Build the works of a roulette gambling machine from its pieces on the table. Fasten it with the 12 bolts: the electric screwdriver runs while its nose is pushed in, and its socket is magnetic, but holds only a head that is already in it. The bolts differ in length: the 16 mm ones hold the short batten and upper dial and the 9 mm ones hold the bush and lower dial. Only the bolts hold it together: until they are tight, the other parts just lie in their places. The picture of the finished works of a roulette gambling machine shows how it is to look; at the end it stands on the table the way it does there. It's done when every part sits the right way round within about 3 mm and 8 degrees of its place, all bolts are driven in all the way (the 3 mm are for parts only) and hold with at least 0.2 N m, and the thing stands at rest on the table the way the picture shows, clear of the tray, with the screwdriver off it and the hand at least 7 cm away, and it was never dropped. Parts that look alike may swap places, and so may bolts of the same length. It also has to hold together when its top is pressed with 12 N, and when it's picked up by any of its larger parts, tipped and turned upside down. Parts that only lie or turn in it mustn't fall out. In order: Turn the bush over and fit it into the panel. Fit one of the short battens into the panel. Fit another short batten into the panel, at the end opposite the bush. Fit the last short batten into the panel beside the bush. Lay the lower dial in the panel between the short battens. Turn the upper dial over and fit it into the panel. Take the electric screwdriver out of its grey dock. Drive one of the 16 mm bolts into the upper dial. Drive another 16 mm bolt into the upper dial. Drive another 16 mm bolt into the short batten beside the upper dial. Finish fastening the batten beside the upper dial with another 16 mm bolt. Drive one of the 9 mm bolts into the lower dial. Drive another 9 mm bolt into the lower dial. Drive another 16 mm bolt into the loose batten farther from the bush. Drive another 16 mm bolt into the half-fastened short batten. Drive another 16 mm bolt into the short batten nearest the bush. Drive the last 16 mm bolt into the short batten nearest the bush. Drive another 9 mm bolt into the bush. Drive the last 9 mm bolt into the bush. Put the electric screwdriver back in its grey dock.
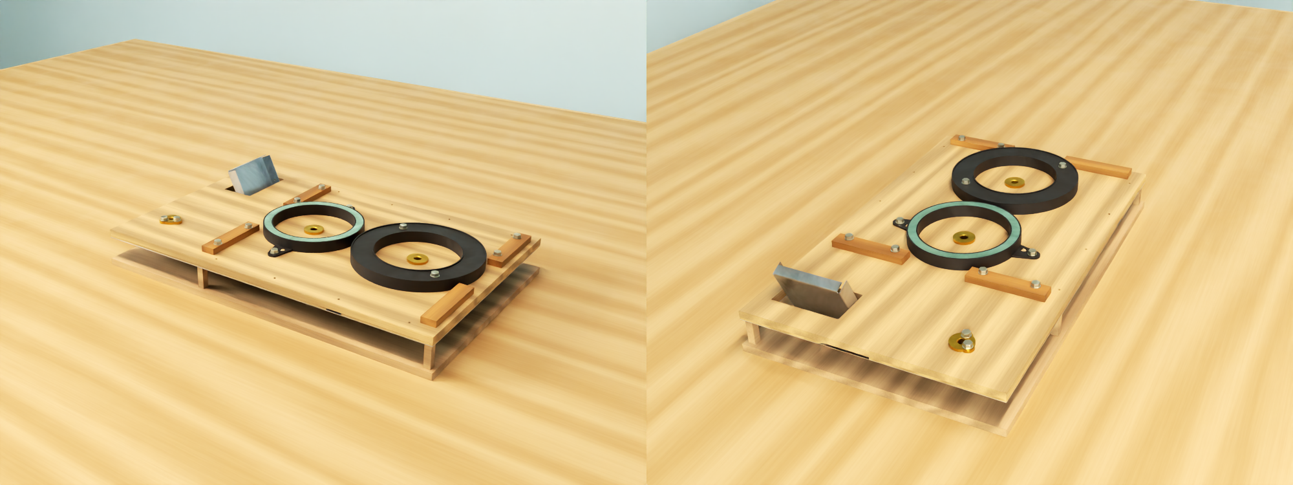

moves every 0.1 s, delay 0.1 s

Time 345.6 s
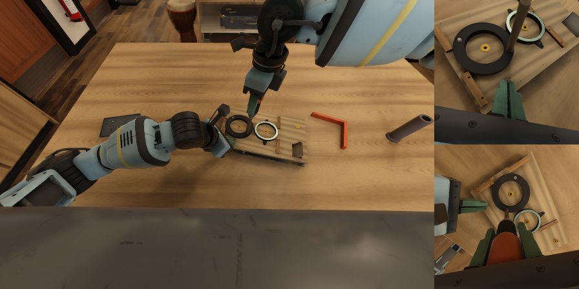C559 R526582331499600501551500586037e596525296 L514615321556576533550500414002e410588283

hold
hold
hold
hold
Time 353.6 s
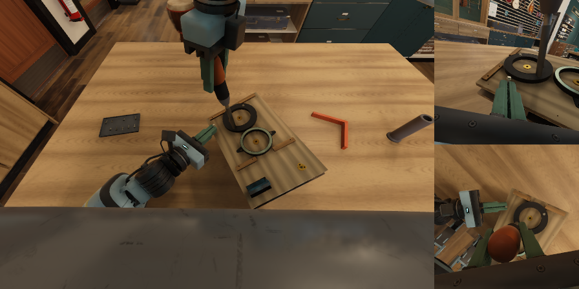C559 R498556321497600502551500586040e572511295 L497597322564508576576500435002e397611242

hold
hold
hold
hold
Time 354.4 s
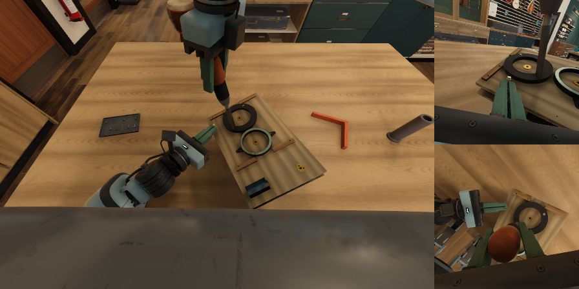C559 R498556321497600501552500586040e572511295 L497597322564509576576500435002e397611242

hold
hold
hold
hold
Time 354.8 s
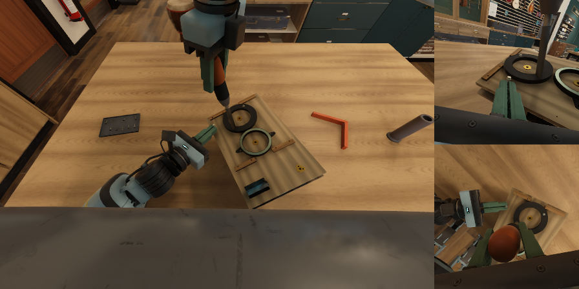C559 R498556321497600501552500586040e572511295 L497597322564509576576500435002e397611242

hold
hold
hold
hold
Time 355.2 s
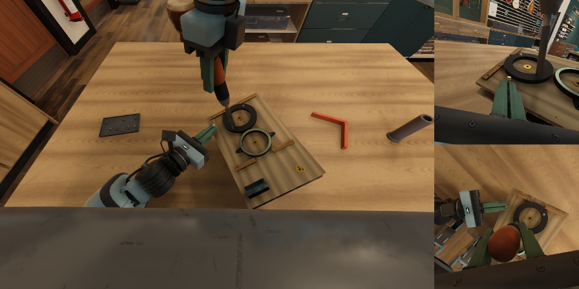C559 R498556321497600501552500586040e572511295 L497597322564509576576500435002e397611242

hold
hold
hold
hold
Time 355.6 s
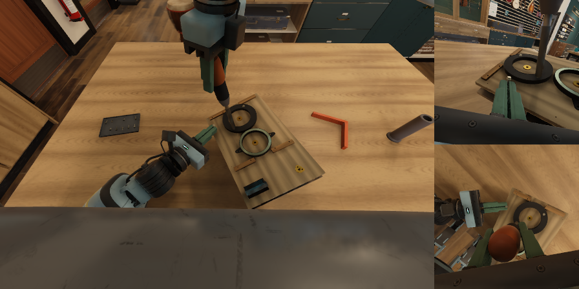C559 R498556321497600502552500586040e572511295 L497597322564509576576500435002e397611242

hold
hold
hold
hold
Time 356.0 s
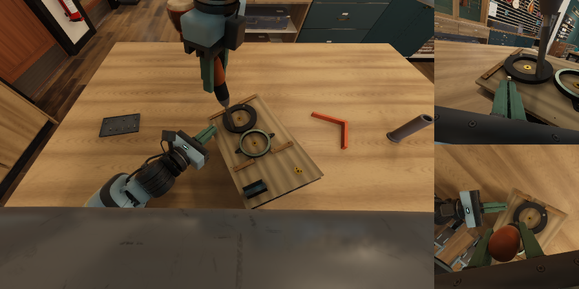C559 R498556321497600501552500586039e572511295 L497597322564509576576500435002e397611242

hold
hold
hold
hold
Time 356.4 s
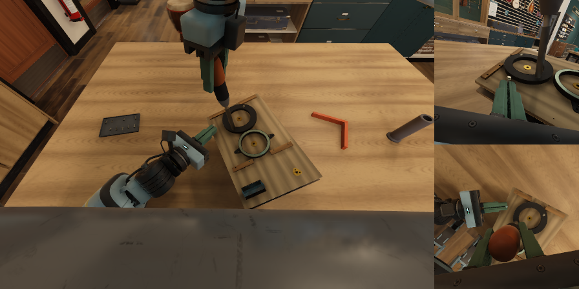C559 R498556321497600501552500586039e572511295 L497597322564509576576500435002e397611242

hold
hold
hold
hold
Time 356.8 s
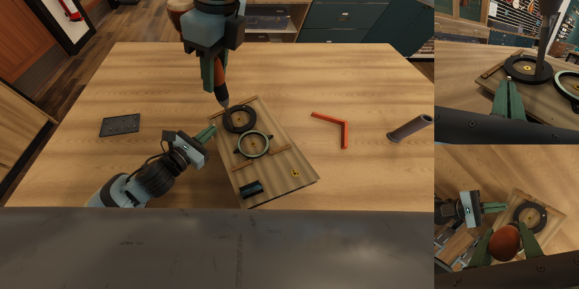C559 R498556321497600501551500586040e572511295 L497598322564509576576500435002e397611242

hold
hold
R498496500
hold
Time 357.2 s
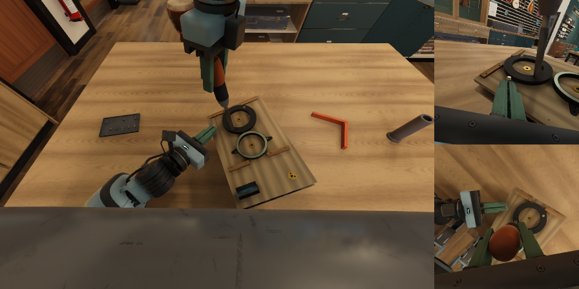C559 R498556321497600501552500586040e572511295 L497598322564509576576500435002e397611242

R499495500
hold
R499495500
hold
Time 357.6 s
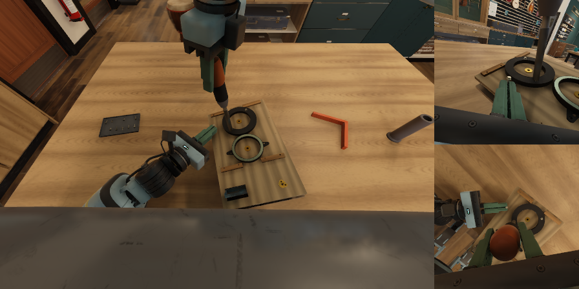C559 R498556321497600502551500586038e572511295 L497597322564509576576500435002e397611242

hold
hold
L501501499500500500500
hold
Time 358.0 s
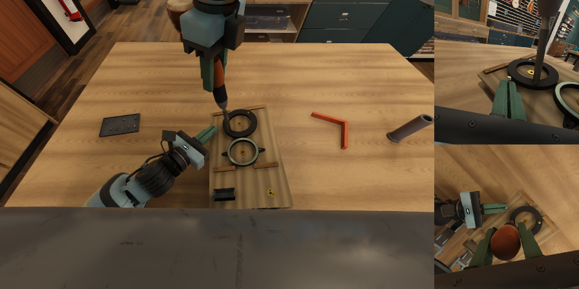C559 R498556321497600503551500586038e572511295 L497598322565509576576500435002e397611242

hold
L501501500
hold
hold
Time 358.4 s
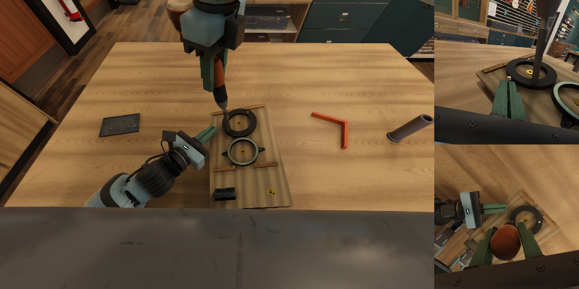C559 R498556321497600503551499586038e572511295 L497598322565509576576500435002e397611242

hold
hold
hold
hold
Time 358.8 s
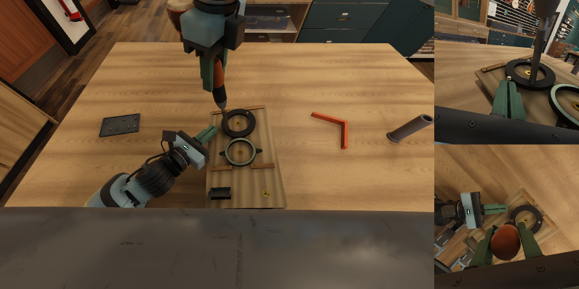C559 R498556321496600503551500586038e572511295 L498598322565509576576500435002e397611243

hold
hold
hold
hold
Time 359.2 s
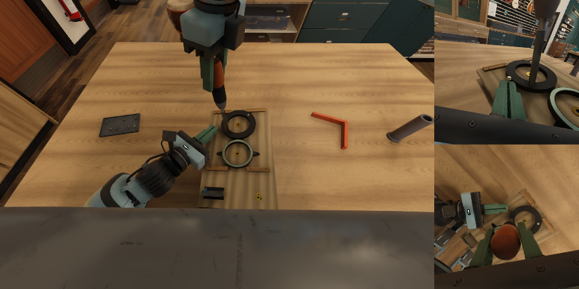C559 R498556321496600502552500586038e572511295 L498598322565509576576500435002e397611242

hold
hold
hold
hold
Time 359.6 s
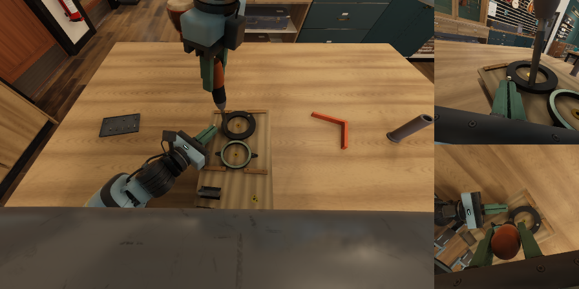C559 R498556321496600502551500586037e572511295 L498598322565509576576500435002e397611243

hold
hold
hold
hold
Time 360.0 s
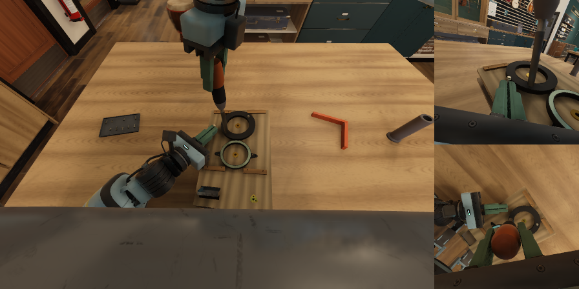C559 R498556321496600502552500586037e572511295 L498598322565509576576500435002e397611242

hold
R500496499
hold
R500497499
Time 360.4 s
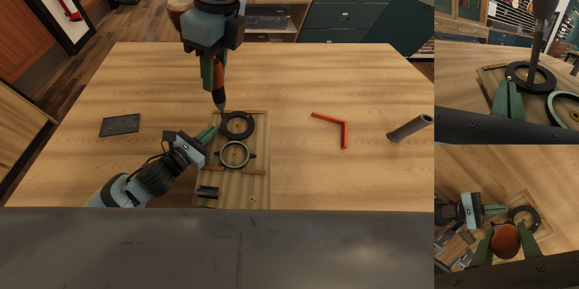C559 R498556321496600503551500586037e573511295 L498598322565509576576500435002e397611242

R500496499
hold
hold
hold
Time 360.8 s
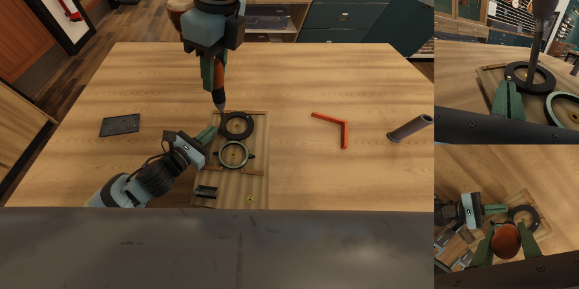C559 R498556321496600503552500586037e573511295 L498598322565509576576500435002e397611242

hold
hold
hold
hold
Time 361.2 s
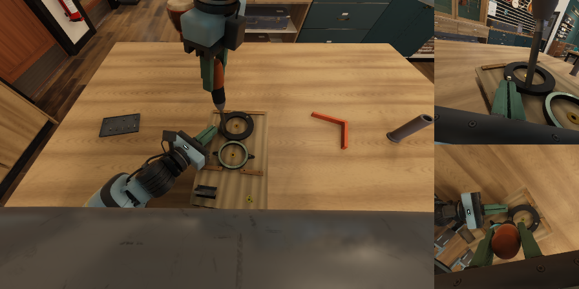C559 R498556321496600502552500586037e573511295 L498598322565509576576500435002e397611243

hold
hold
hold
hold
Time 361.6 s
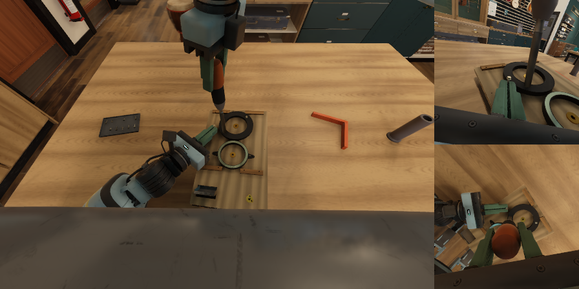C559 R498556321496600503551500586037e573511295 L498598322565509576576500435002e397611243

hold
hold
hold
hold
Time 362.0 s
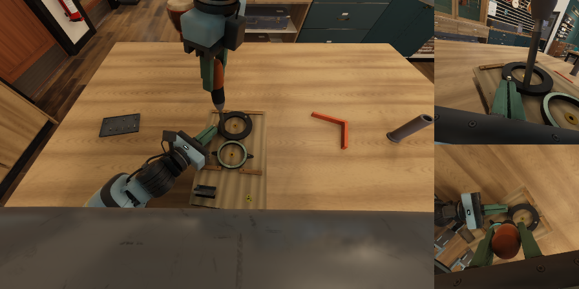C559 R498556321496600503552500586037e573511295 L498598322565509576576500435002e397611243

hold
hold
hold
hold
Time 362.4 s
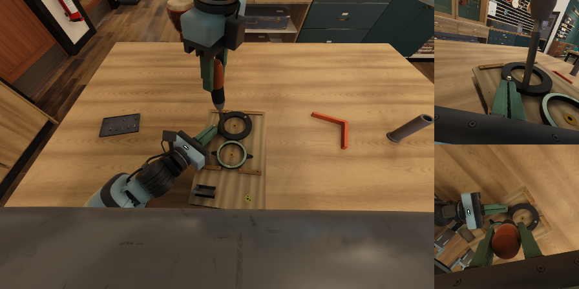C559 R498556321496600503552500586037e573511295 L498598321565509576576500435002e397611243

hold
hold
hold
hold
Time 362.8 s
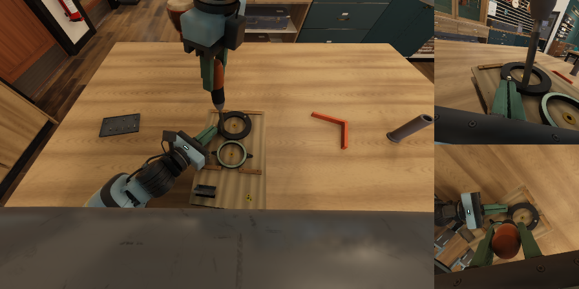C559 R498556321496600503551500586037e573511295 L498598322565509576576500435002e397611243

hold
hold
hold
hold
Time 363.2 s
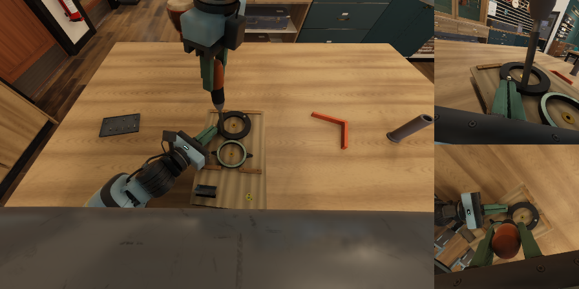C559 R498556321496600503552500586037e573511295 L498598321565509576576500435002e397611243

hold
hold
hold
hold
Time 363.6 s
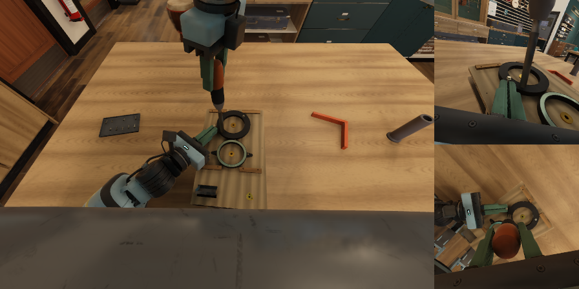C559 R498556321496600503552500586037e573511295 L498598322565509576576500435002e397611243

hold
hold
hold
hold
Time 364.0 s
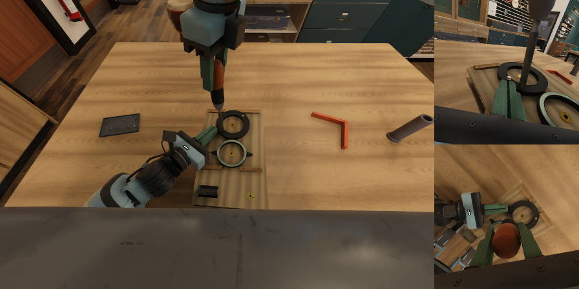C559 R498556321496600502552500586037e573511295 L498598322565509576576500435002e397611242

hold
hold
hold
R500497499
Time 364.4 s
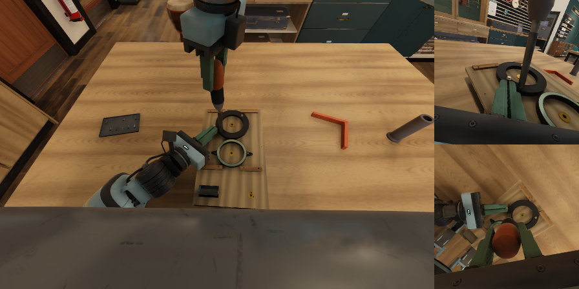C559 R498556321496600503552500586037e573511295 L498598322565509576576500435002e397611242

hold
hold
hold
hold
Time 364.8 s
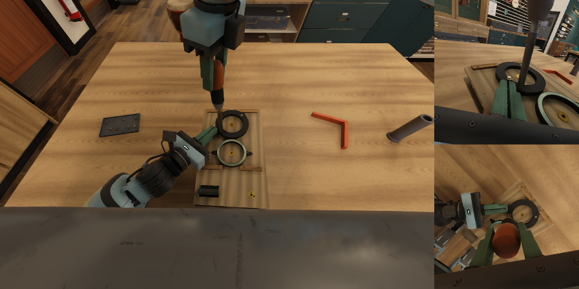C559 R498556321496600503551500586037e573511295 L498598322565509576576500435002e397611242

hold
hold
hold
hold
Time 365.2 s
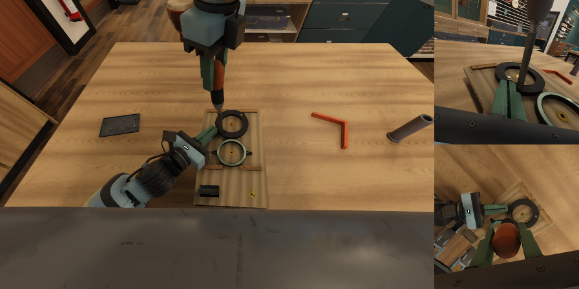C559 R498556321496600503551500586037e572511295 L498598321565509576576500435002e397611242

hold
hold
hold
hold
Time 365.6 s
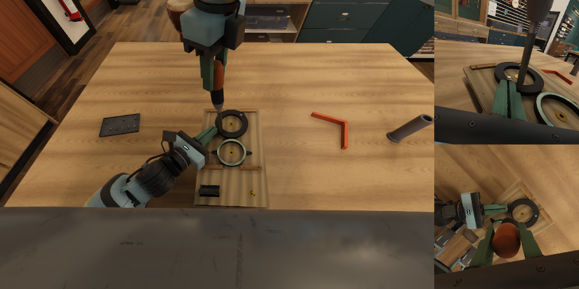C559 R498556321496600503552500586037e572511295 L498598321565509576576500435002e397611242

hold
hold
hold
hold
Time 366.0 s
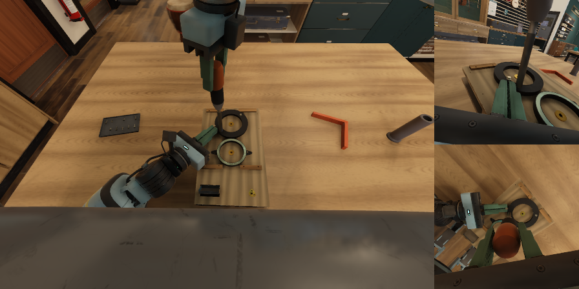C559 R498556321496600503551500586037e572511295 L498598321565509576576500435002e397611242

hold
hold
hold
hold
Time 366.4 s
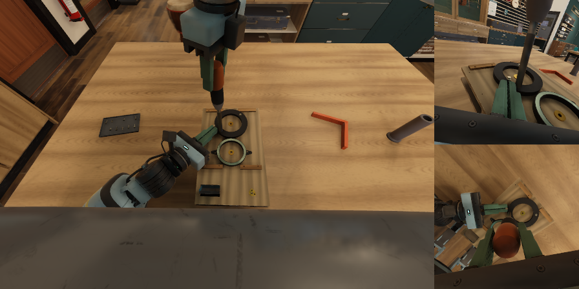C559 R498556321496600503552500586037e572511295 L498598321565509576576500435002e397611242

hold
hold
hold
hold
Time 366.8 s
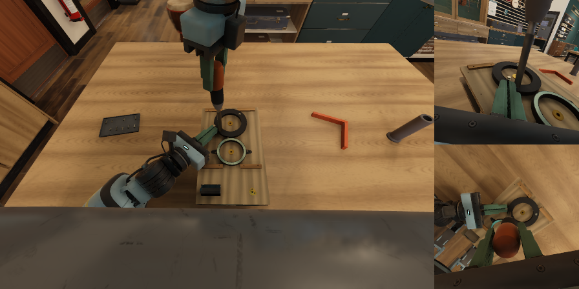C559 R498556321496600503552500586037e573511295 L498598321565509576576500435002e397611242

hold
hold
hold
hold
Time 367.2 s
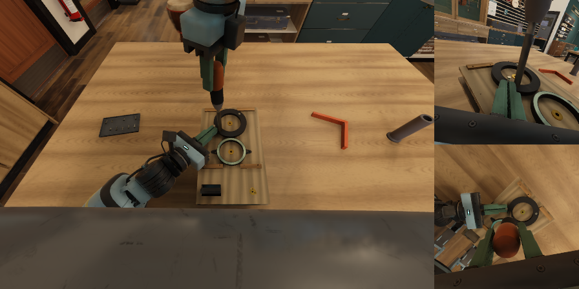C559 R498556321496600503552500586037e572511295 L498598321565509576576500435002e397611242

hold
hold
hold
hold
